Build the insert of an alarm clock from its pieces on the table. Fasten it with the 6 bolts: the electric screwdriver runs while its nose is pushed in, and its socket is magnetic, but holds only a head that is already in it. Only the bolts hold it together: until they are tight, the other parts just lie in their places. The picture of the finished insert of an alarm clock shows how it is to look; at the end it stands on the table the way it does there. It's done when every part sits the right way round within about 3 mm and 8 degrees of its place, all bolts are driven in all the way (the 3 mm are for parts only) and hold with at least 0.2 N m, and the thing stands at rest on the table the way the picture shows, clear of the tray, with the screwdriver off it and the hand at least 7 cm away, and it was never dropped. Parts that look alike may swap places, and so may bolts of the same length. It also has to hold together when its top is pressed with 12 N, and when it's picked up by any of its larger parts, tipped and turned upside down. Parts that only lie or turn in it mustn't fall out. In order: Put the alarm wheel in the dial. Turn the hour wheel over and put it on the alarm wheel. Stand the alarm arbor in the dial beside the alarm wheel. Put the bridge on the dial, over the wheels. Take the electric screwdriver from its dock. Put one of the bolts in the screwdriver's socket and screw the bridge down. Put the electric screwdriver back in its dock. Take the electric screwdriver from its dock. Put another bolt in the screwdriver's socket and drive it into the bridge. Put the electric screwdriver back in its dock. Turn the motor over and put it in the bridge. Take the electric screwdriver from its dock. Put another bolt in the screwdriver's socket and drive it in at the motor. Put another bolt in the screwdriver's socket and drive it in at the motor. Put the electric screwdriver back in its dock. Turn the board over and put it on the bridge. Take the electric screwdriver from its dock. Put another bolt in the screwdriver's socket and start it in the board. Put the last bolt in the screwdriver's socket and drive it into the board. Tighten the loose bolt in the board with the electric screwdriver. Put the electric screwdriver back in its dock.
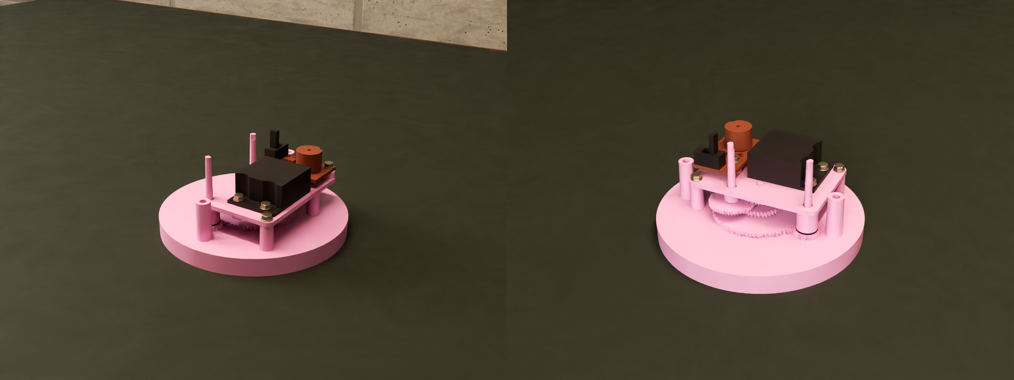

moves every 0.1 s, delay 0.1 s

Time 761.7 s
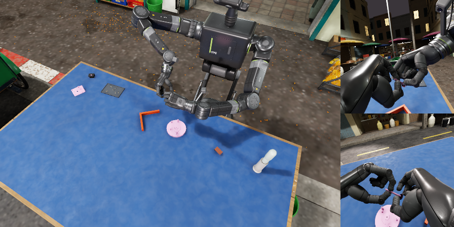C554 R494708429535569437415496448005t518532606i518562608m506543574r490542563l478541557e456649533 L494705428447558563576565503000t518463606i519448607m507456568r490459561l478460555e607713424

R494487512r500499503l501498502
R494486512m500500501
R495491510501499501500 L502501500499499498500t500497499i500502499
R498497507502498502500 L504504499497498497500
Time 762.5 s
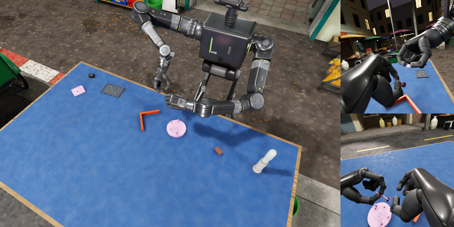C554 R490706437534576444419494442005t518532606i518562608m506543574r490541566l479539559e456647543 L497712427451570552583556503000t518463606i519448608m507456568r490459561l478460555e613710420

R497511514508493509500 L510523497490492487500
R497512514509493509500 L510523496490492487500
R497512513510492509500e504488501 L510523495489492487500
R496512512510492509500 L511523494489492487500
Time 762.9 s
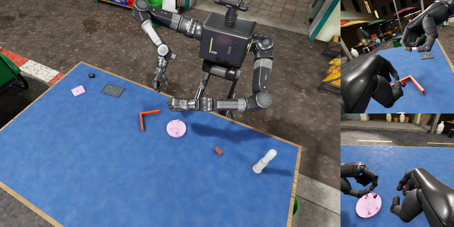C554 R488712444529586459427492432005t518532606i518562608m506543574r490541566l479539559e457644545 L501723425461585535592540506000t518463606i519448608m507456568r490459561l478460555e618704416

R497512512509493509500 L511523495489492488500e505481492
R499513513509493509500 L510525497489492487500
R499512513509492509500 L509524497490492487500
R498511513509492510500 L509524497490492487500
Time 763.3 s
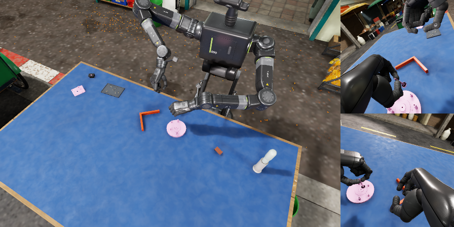C554 R486718449521594473436493424005t518532606i518562608m506543574r490541566l479539559e458640544 L505734422474595518596524512000t518463606i519448608m507456568r490459561l478460555e619697414

R498512514509492510500 L510524497490492487500
R498513514510493509500 L510523496490492488500
R498514513510493509500 L508519497492494491500
R498514512509493509500e506489487 L506516499494496494500
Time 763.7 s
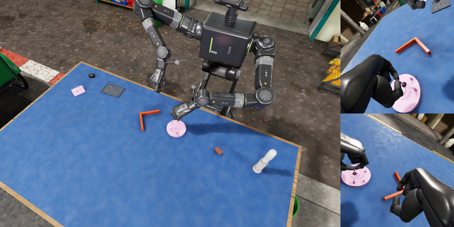C554 R484724455510599488445496416005t518532606i518562608m506543574r490541566l479539559e460636541 L509745420489599503597510521000t518463606i519448608m507456568r490459561l478460555e617697414

R499513511508493508500 L504517500
R500509510506494506500 L503518501498499498500t500498499
R500506508505496505500 L502518501e498506502
R500504506503498504500 L501515501
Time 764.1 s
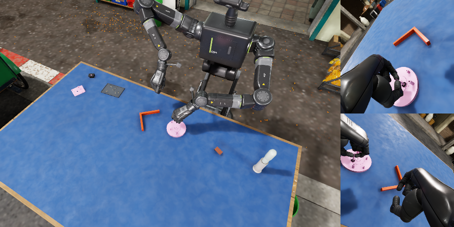C554 R483729460502600498453499412005t518532606i518562608m506543574r490541566l479539559e462633537 L510752420493600499597507522000t517463606i519448608m507456568r490459561l478460555e616700415

R501502503502499502500 L501509500i501503498
hold
hold
Li500502499
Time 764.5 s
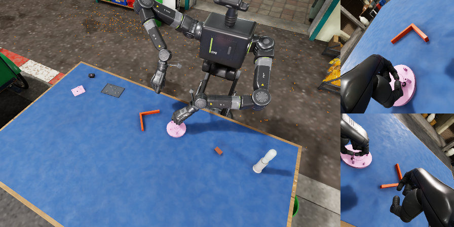C554 R483730461500600500454500411005t518532606i518562608m506543574r490541566l479539559e462633536 L510755420493600499597507522000t517463606i520448608m507456568r490459561l478460555e616701415

R501499501
hold
hold
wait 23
Lt501498500
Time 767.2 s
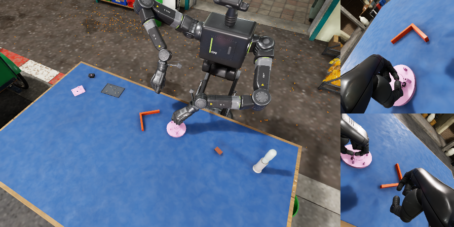C554 R483730461500600500453500411005t518532606i518562608m506543574r490541566l479539559e462633537 L510755420493600499597507522000t517463606i519448608m507456568r490459561l478460555e616701415

hold
Lt501498499
hold
hold
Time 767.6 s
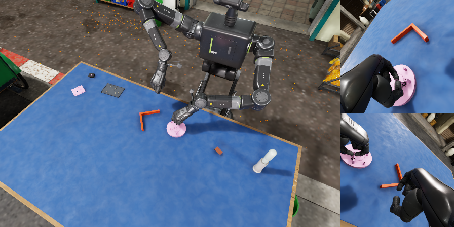C554 R483730461500600500453500411005t518532606i518562608m506543574r490541566l479539559e462633537 L510755420493600499597507522000t518463606i519448608m507456568r490459561l478460555e616701415

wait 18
Lt500498499
hold
hold
hold
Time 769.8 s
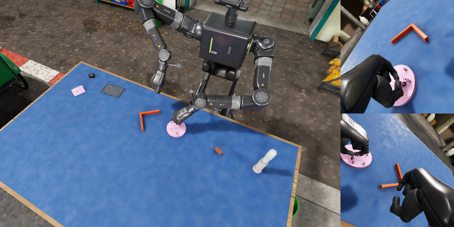C554 R483730461500600500453500411005t518532606i518562608m506543574r490541566l479539559e462633537 L510755420493600499597507522000t518463606i519448608m507456568r490459561l478460555e616701415

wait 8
Li501503498
hold
hold
hold
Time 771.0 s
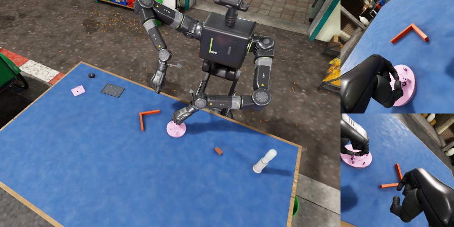C554 R483730461500600500453500411005t518532606i518562608m506543574r490541566l479539559e462633537 L510755420493600499597507522000t518463606i520448607m507456568r490459561l478460555e616701415

Li500502499
hold
hold
hold
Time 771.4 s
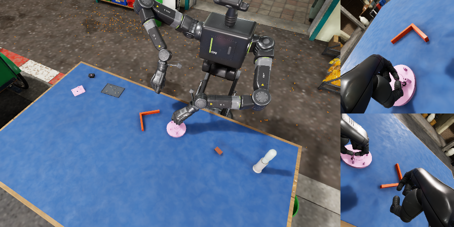C554 R483730461500600500453500411005t518532606i518562608m506543574r490541566l479539559e462633537 L510755420493600499597507522000t518463606i519448608m507456568r490459561l478460555e616701415

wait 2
L501500500
L501502500
hold
L500501501
hold
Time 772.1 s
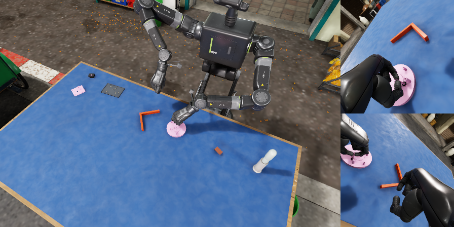C554 R483730461500600500453500411005t518532606i518562608m506543574r490541566l479539559e462633537 L510756420493600499597507522000t518463606i519448608m507456568r490459561l478460555e615701416

hold
L501499501
hold
L501499500
hold
L501500500
hold
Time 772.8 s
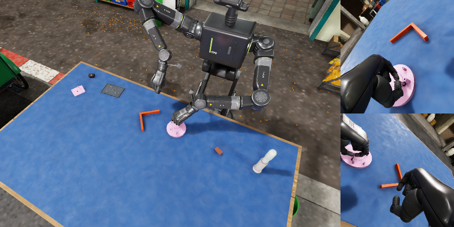C554 R483730461500600500453500411005t518532606i518562608m506543574r490541566l479539559e462633537 L510756420493600499597507522000t518463606i519448608m507456568r490459561l478460555e615701416

hold
hold
L501499500
hold
hold
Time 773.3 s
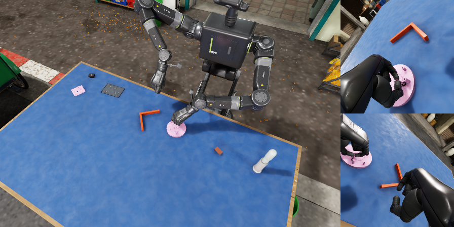C554 R483730461500600500453500411005t518532606i518562608m506543574r490541566l479539559e462633537 L510757420493600499597507522000t518463606i519448608m507456568r490459561l478460555e615701416

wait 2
Lt500499500i500501500
Lt500501500i500499500
hold
Lt500502500i500498500
Lt500502500i500498500
Lt500504500i499497500
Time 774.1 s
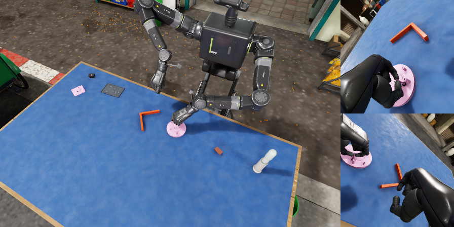C554 R483730461500600500453500411005t518532606i518562608m506543574r490541566l479539559e462633537 L510757420493600499597507522000t518465606i519446608m507456568r490459561l478460555e615701416

Lt500504500i499493500m500500502r500500502l500500502
Lt500501500m500500504l500501503
Lm500501504
Lm500500503r500500502l500501502
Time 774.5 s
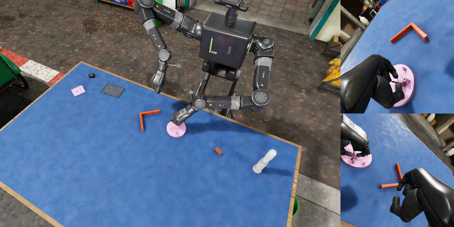C554 R483730461500600500453500411005t518532606i518562608m506543574r490541566l479539559e462633537 L510757420493600499597507522004t518467606i518439608m507457572r490459563l478461558e615701416

Lm499500502
Lr500500502l501500501
L501500501500500499500
L501502501501500497500m500500501r500501501
L502504501501500496500r500501501l500500501
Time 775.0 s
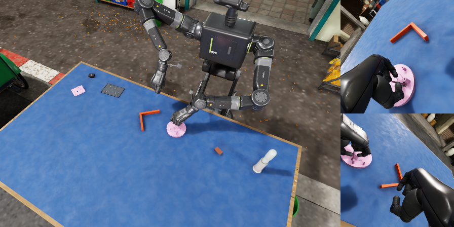C554 R483730461500600500453500411005t518532606i518562608m506543574r490541566l479539559e462633537 L510757420494600499597506522004t518467606i518439608m506457574r490459565l479461559e614701416

L502505501501500495500
L502506501
L501507501
L501506500500500499500
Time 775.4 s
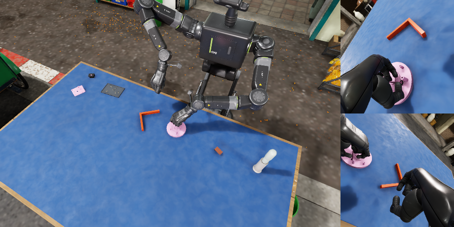C554 R483730461500600500453500412005t518532606i518562608m506543574r490541566l479539559e462633537 L510760420499600500597501522004t518467606i518439608m506457574r490460566l479461560e613702417

hold
hold
Li500501500
hold
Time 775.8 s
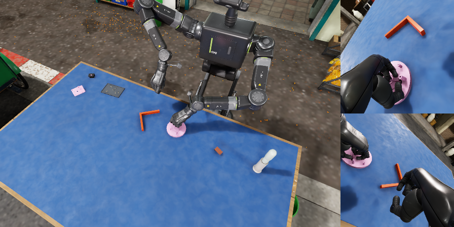C554 R483730461500600500453500411005t518532606i518562608m506543574r490541566l479539559e462633536 L510761420500600500597500522004t518467606i518439608m506457574r490460566l479461560e612702417

Lt500497499i500503499m500500499r500500499l500500499
Lt501494498i501505498m500500497r500500497l500500497
Lt501494497i501506497l501500497
Lm500500497r500500497
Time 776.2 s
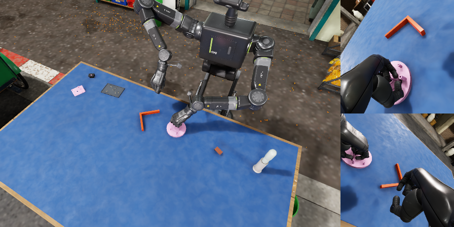C554 R483730461500600500453500411005t518532606i518562608m506543574r490541566l479539559e462633536 L510761420500600500597500522000t518462605i519443606m506457572r490460563l479461557e612702417

Lt500497499i500503499m500500497r500500497l501499497
Lm500500497
Lt500497500i500502500m500500497r500500497
Lt500497499i501503499m500500497r500500497l500500498
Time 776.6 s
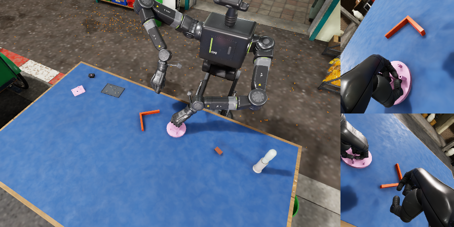C554 R483730461500600500453500411005t518532606i518562608m506543574r490541566l479539559e462633536 L510761420500600500597500522000t518461604i519445606m506457568r490460560l479460555e612702417

Lt500497499m500500497l500500498
Lt500498500i500502500m500500497r500499498l500500498
Lt500499500i500501500m500499498l500499499
Lt500500501m500499500r499498500l500499500
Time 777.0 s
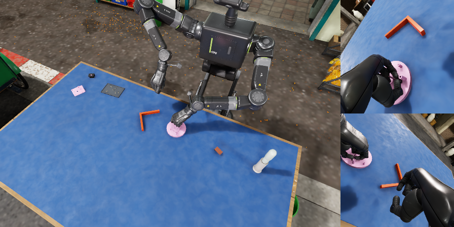C554 R483730461500600500453500411005t518532606i518562608m506543574r490541566l479539559e462633536 L510761420500600500597500522000t518461605i519445607m506456565r491459558l479460552e612702417

Li500499500m500500502r499499502l500500502
L502501500t500501501m500500504r500500503l500501503
L502503501m500500504r500501503l500501503
L502503501i500500501m500500504r500501503l500501503
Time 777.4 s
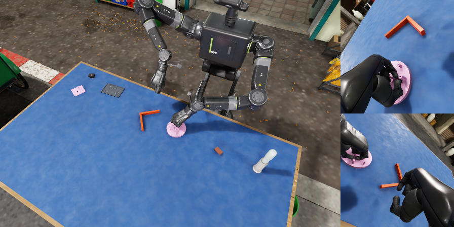C554 R483730461500600500453500411005t518532606i518562608m506543574r490541566l479539559e462633536 L511762420500600500597500522000t518462606i519444607m506456568r490459561l479460555e612702417

L501501500m500500503r500500503
L501500500m500500503
L501500500l500500501
L501500500r500500501
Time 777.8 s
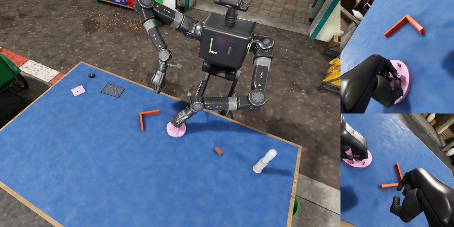C554 R483730461500600500453500411005t518532606i518562608m506543574r490541566l479539559e462633536 L511763420500600500597500522000t518462606i519444608m506456572r490459563l479461557e612703417

L501500500m500500501
L501500501l501500501
L501500501r500500501
L501501501
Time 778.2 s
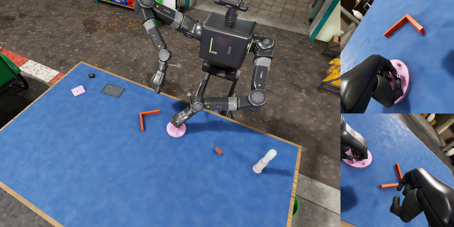C554 R483730461500600500453500411005t518532606i518562608m506543574r490541566l479539559e462633536 L511763420500600500597500522000t518462606i519444608m506456572r490459564l479461558e612703417

hold
L500501500
hold
L501499500
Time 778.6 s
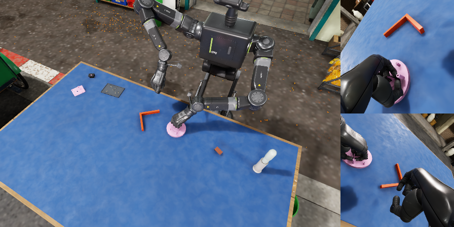C554 R483730461500600500453500411005t518532606i518562608m506543574r490540566l479539559e462633536 L510763420500600500597500522000t518462606i519444607m506456572r490459565l479461558e612703417

Lt499501500i499499500
hold
Lt500501500m500500501
hold
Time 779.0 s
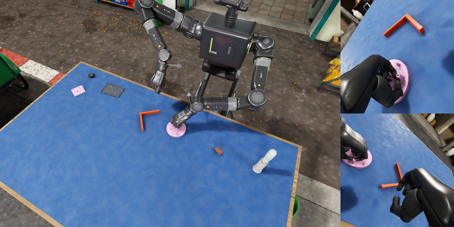C554 R483730461500600500453500411005t518532606i518562608m506543574r490540566l479539559e462633536 L510763420500600500597500522000t518463606i519443607m506456573r490459565l479461559e612703417

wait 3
L502499500
L502500500499499500500
L502500500499496500500
L501501501500492500500
L501501500500489500500
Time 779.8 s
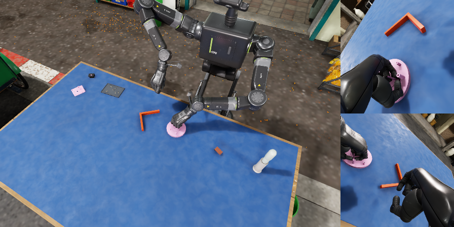C554 R483730461500600500453500411005t518532606i518562608m506543574r490540566l479539559e462633536 L511764420500600500596500528000t518463606i519443607m506456573r490459565l479461559e612704418

L501500500500489500500t500499500m500500499
L502500500500491500500i500501500m500500498r500500499l500500499
L502500501500494500500r500500498
L502500501500502500500m500500498l500500498
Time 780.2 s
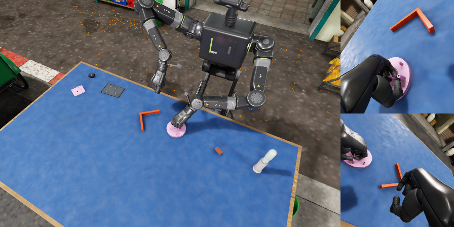C554 R483730461500600500453500411005t518532606i518562608m506543574r490540566l479539559e462633536 L511764419500600500591500540000t518462606i519444607m507456572r490459564l479461558e612705418

L502500502500509500500
L502500501500513500500i500499500
L501500502500514500500m499500500l501500500
L501499502500514500500t500501501i500499501m499500501l501500501
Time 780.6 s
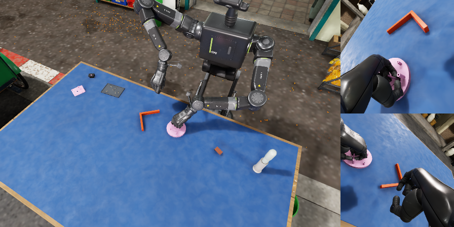C554 R483730461500600500453500411005t518532606i518562608m506543574r490540566l479539559e462633536 L511764420500600500597500526000t518462606i519444607m507456571r490459563l478461557e612704418

L500499502500513500500i500500501r500500501
L500500501500511501500t499500500
L499500500500509501500r499500500
hold
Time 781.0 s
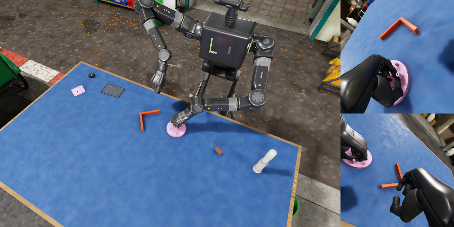C554 R483730461500600500453500411005t518532606i518562608m506543574r490540566l479539559e462633537 L511764420500600500600500510000t517462606i519443607m506456571r490460564l479461558e612703417

L500500499500500500500
L501500499500496500500
L501499499500492500500r500500501
L502499500500490500500m500500501
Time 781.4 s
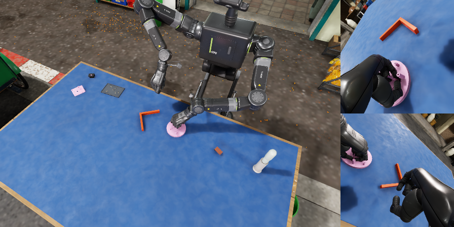C554 R483730461500600500453500412005t518532606i518562608m506543574r490540566l479539559e462633537 L510764420500600500599500514000t517462606i519444607m506456572r490460564l479461558e612703417

L503499501499491500500l500500501
L502500501
Lt500501500
hold
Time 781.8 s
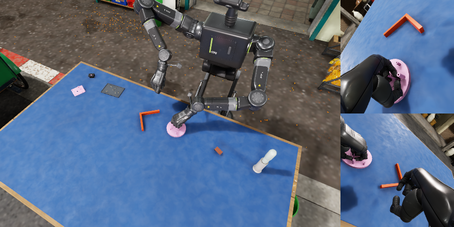C554 R483730461500600500453500411005t518532606i518562608m506543574r490540566l479539559e462633536 L511764420500600499598500522000t517463606i519444607m506456572r490460565l478461559e612704417

hold
Lm500500501e503549525
Lt501500500l501500500
Lt501501501i499498500r500500501
Lt501504501i499495500m500500501l501500501
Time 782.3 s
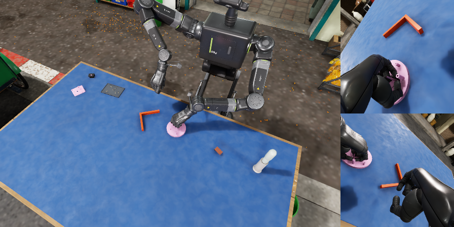C554 R483730461500600500453500411005t518532606i518562608m506543574r490540566l479539559e462633536 L511764420500600500598500522000t517463606i519444607m506456573r490460565l478461559e613716424

Lt500505501i499494501r500500501
Lt500505501
Li499498500
Lt500501500
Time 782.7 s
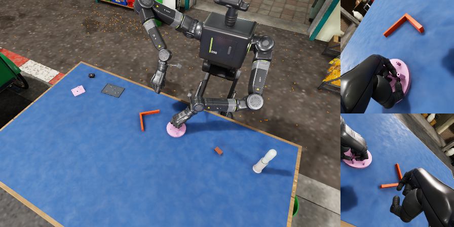C554 R483730461500600500453500411005t518532606i518562608m506543574r490540566l479539559e462633536 L511764420500600499598500522006t518468607i518438608m506456574r490460566l479461560e613716424

L501498501
L501497501
L501495500
L501494500
